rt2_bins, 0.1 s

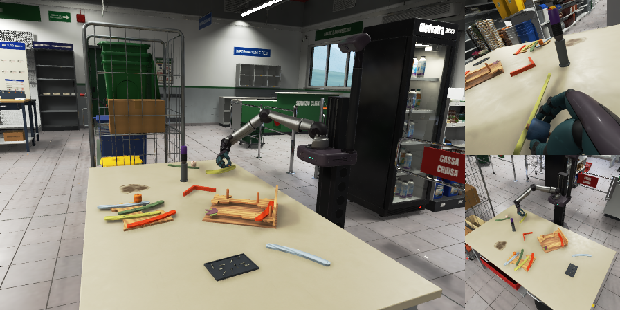R 548 -264 48, -19 79 -58, 97 24 0, 29, tips 15 26 124, 24 70 125, 6 70 125, -10 43 56, -22 42 51. Base. Camera 1309 1610 573, -38 -90 -22, -92 38 3

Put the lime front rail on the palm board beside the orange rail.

0 128 128 128 128 128 128 216 128 128 128 128 128 128 128 128 128 128 128 128 128 128 128 128 128 128
